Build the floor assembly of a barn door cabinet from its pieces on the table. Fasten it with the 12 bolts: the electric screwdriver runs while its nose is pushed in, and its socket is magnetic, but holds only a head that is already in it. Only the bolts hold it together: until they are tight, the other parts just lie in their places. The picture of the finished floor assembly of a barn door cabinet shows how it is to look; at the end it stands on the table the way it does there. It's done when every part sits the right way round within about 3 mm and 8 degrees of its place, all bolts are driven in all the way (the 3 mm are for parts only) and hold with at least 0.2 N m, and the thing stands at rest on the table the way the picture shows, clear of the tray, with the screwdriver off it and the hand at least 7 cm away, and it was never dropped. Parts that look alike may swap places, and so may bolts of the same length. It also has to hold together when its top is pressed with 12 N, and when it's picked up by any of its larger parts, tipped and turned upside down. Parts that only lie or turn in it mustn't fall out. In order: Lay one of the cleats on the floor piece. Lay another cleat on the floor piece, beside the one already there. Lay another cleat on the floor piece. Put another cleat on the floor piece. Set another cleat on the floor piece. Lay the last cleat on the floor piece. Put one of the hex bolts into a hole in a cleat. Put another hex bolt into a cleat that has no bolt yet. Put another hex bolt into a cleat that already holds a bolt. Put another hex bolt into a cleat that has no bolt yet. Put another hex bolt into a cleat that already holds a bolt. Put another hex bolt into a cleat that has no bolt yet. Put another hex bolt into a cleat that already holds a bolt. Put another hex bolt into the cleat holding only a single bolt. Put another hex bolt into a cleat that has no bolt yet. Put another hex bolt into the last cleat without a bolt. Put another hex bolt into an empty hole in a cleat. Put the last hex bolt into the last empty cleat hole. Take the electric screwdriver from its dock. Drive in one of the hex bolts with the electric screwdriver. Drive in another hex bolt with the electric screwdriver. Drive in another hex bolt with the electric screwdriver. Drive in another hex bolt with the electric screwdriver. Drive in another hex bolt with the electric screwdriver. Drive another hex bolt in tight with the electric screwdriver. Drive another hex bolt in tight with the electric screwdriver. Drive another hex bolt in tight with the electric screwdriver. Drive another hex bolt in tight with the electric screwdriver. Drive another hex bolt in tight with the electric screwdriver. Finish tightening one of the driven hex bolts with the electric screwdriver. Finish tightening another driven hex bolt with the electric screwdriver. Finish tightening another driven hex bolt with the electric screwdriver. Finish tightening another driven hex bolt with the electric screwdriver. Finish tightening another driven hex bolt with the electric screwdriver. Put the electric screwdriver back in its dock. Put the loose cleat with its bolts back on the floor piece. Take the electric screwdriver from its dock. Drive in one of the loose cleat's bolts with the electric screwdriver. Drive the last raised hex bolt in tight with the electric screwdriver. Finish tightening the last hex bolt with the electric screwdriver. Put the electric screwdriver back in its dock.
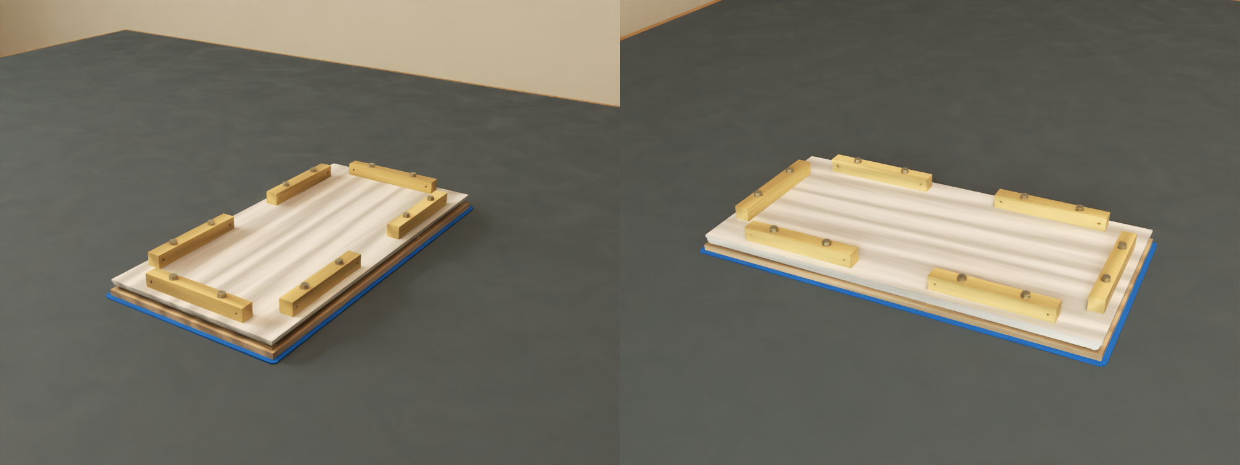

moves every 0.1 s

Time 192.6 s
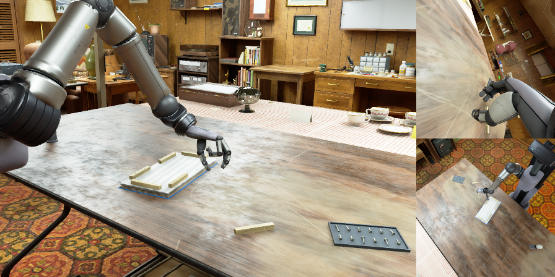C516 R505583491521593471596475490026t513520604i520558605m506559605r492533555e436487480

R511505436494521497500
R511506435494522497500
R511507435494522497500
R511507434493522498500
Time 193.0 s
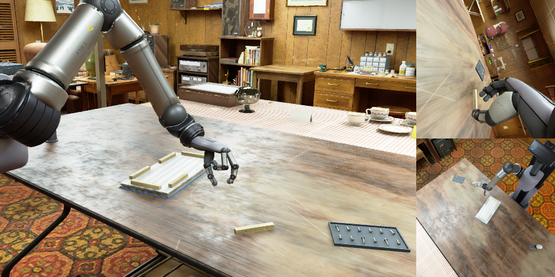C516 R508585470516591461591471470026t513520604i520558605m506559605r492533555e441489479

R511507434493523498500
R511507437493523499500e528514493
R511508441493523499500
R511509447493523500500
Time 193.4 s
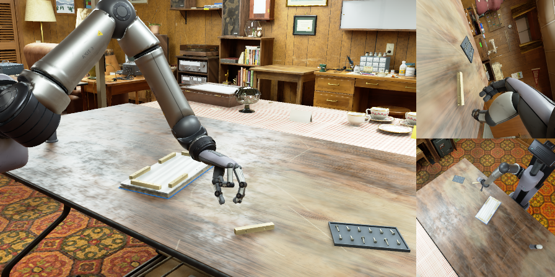C516 R512588450506588452581468451026t513520604i520558605m506559605r492533555e449493477

R511510453493524500500
R510511459492524500500
R508511465492524501500
R506511472493523501500
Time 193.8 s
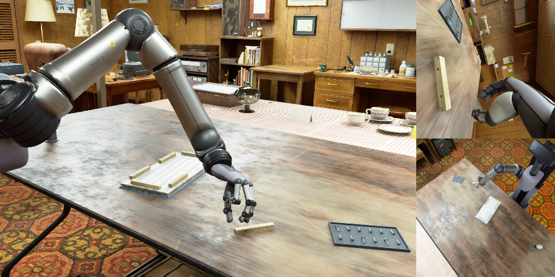C516 R515591436493584446566463435026t513520604i520558605m506559605r492533555e460500473

R504510479494522502500
R502508486495518502500
R501506491496514502500
hold
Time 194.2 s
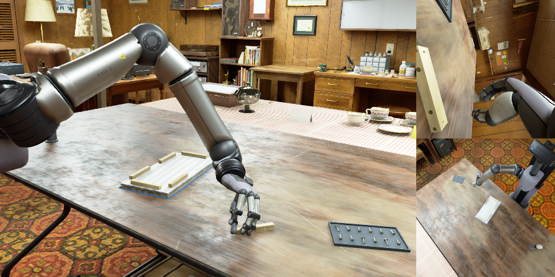C516 R516594430479580444552460424026t513520604i520558605m506559605r492533555e466507470

hold
R499500499
R499500500500501500500
hold
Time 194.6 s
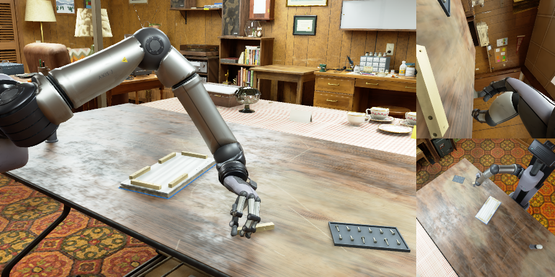C516 R516595430476579444549460423026t513520604i520558605m506559605r492533555e468509469

hold
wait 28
R500499502501500499500t500495500i500505500m500505500
R502499507505502497500t500488500i500512500m500512500
R504499514509504494500
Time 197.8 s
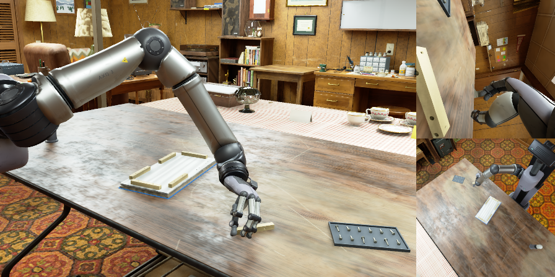C516 R516595430477580445549461422036t513515604i520564606m506564606r492533555e468508469

R506500520515505492500e498491494
R507501525518506490500
R509502527521506489500
R509502528522506489500
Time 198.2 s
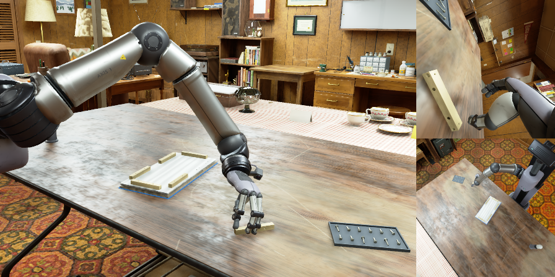C516 R519596438482590461541470414050t513508604i520570605m506570605r492533555e467506467

R509502528523505489500
R508502528523504489500
R508502527523504489500
R508504525521503490500
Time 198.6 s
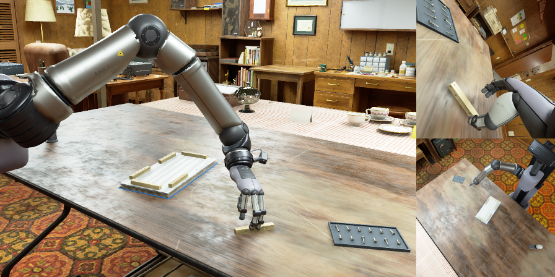C516 R522597447492599485533488406050t513508604i520570605m506570605r492533555e467501462

R506509519516502492500
R503513514511501495500
R500511511
R498506512
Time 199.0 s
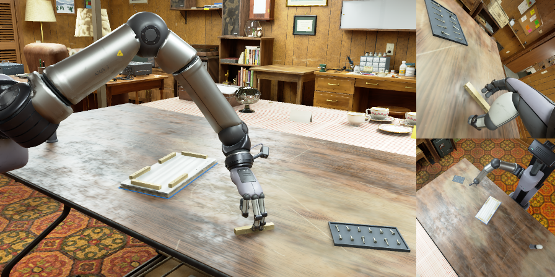C516 R524600453499600499531499405050t513508604i520570605m506570605r492533555e467501460

R496500513e497501509
R495496513
R496492510
R497491504
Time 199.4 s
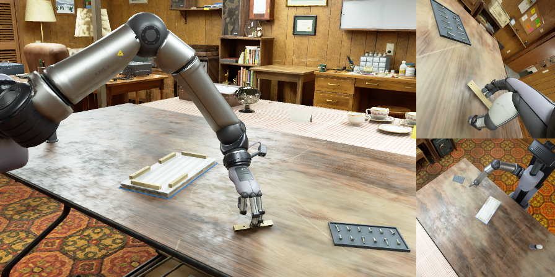C516 R523600457499600500531500405050t513508604i520571605m506571605r492533555e466501462

R501493493
R503496485
R504498485
hold
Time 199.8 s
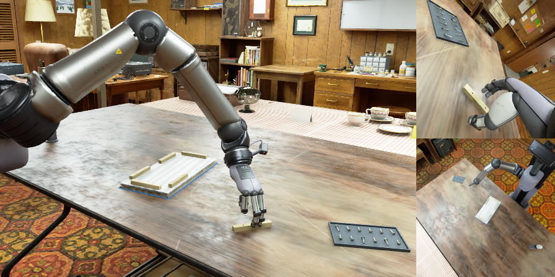C516 R524599454499600500531501405050t513508604i520571605m506571605r492533555e467500460

hold
hold
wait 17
R499500500t500506500i500495500m500495500
R501502500
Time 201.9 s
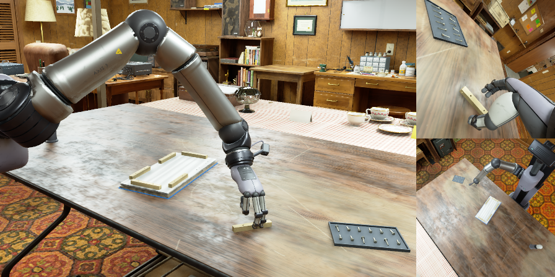C516 R524599453499600500531500405048t513509604i520570605m506570605r492533555e467500460

R503504500500499499500i500495500m500495500
R505507500t500504500i500495500m500495500
R506508500t500504500i500495500m500495500
R506507500t500504500
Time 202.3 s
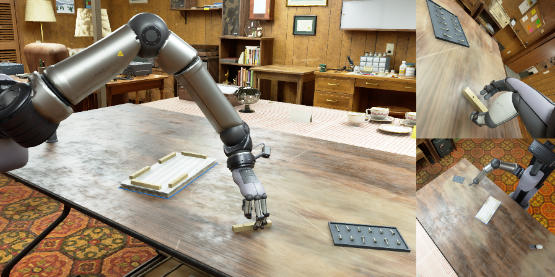C516 R526600453500600500532500405037t513514604i520564605m505564605r492533555e468502460

R504505500
Rt500507499i499496499m500496499r500501498
Rt501511498i499494499m500494498r500500497
Rt500499500i500501500m500501500r500500501
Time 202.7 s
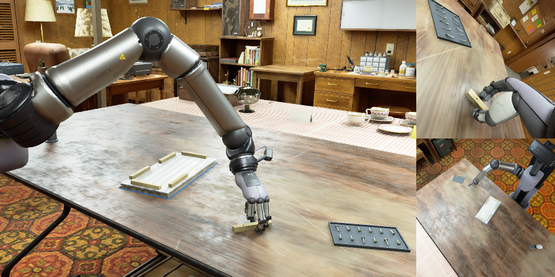C516 R527602453500600500532500405023t513522604i520558605m505558605r492534554e469503460

Rt500499501i500499501m500498501r500500502
Rt499500501i500497501m500497501
hold
Rt500505500i500494500m500495500
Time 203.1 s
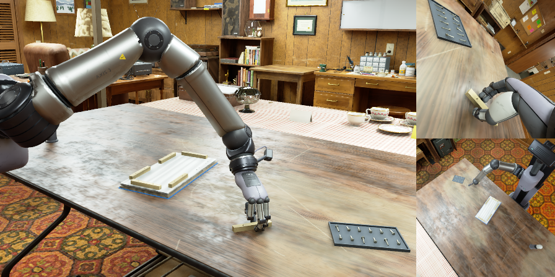C516 R527602453500600500532500405020t513523604i520555606m505555605r492534556e469503460

Rt500504500i500494500m500495500
Rt500504500i500494500m500495500
Rt500504500i500493500m500495500
Rt500504500i500493499m500495500
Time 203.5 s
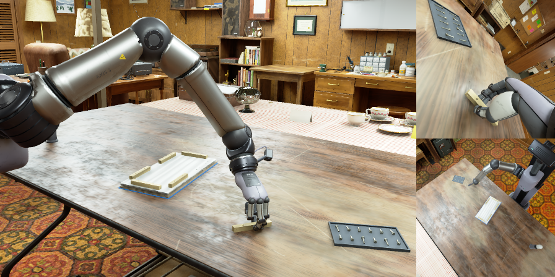C516 R527602453500600500532500405010t513527604i520549606m506550606r492534556e469503460

Rt500499500i500498499m500494500
Rt500504499i499497499m500498499
Rt501510497i499496498m499498498r500500498
Rt501515495i499494498m499497497
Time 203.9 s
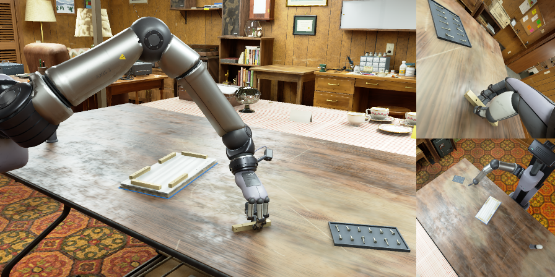C516 R527602453500600500532500405008t513527605i520547606m505548606r492534555e469503460

Rt501513496r500500497
Ri499493498m500494497
Rr500500498
Rr500500498
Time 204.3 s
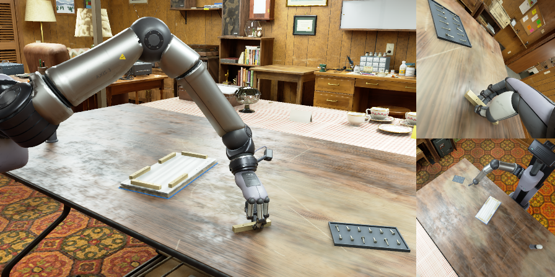C516 R527602453500600500532500405007t512528604i520547606m505548605r492534552e469503460

Rr500500498
R499496501500499500500r500500498
R499492502500498500500t502512497r500500498
R497485508500495500500r500500498
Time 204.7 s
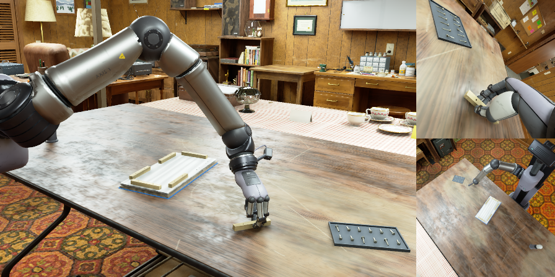C516 R527601454500600500533500406007t512528605i521546606m506548605r492534549e469503460

R495479516500491500500t502512496r500501498
R490476530500487500500m499495498
R485476542500484500500e480482515
R481480554500484500500t502512496r500501499
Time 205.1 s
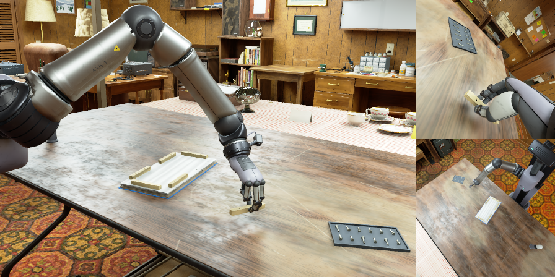C516 R524594463500600500546500411007t512528604i521547606m505548605r492535548e464498461

R478484560500485500500
R477489563500486500500
R478491563500487500500
R478493564500488500500e484503526
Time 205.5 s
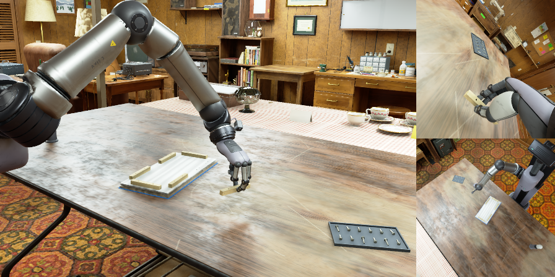C516 R518591482500600500559500419007t512528604i521547606m505548605r492536547e458495469

R477495565500489500500
R476497566500489500500
R476499565500489500500
R477500565500489500500i498493497
